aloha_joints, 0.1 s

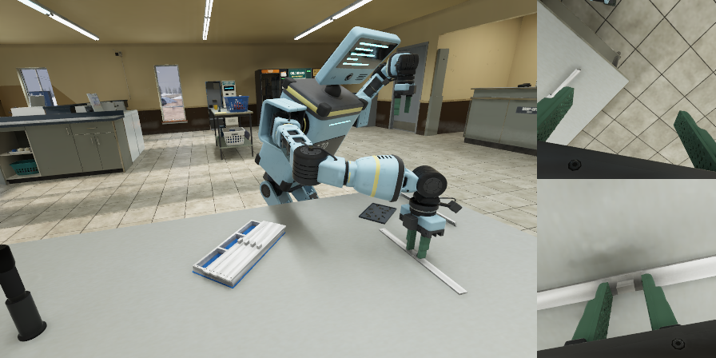R joints 104 39 -82 74 -101 85 -24, 608 -285 22, 0 0 -100, 86 -52 0, 33. L joints 24 123 41 128 -45 92 -128, 318 291 351, 0 0 -100, 0 100 0, 110. Torso joints 363. Base. Camera 790 -1024 474, -69 65 -32, 70 72 -4
[0.421, 2.140, 0.707, 2.230, -0.784, 1.610, -2.226, 1.00, 1.822, 0.674, -1.424, 1.291, -1.771, 1.485, -0.415, 0.30, 0.363, 0.000, 0.000, 0.000]

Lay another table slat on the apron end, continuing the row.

[0.421, 2.140, 0.707, 2.230, -0.784, 1.610, -2.226, 1.00, 1.819, 0.673, -1.425, 1.290, -1.773, 1.481, -0.416, 0.30, 0.363, 0.000, 0.000, 0.000]
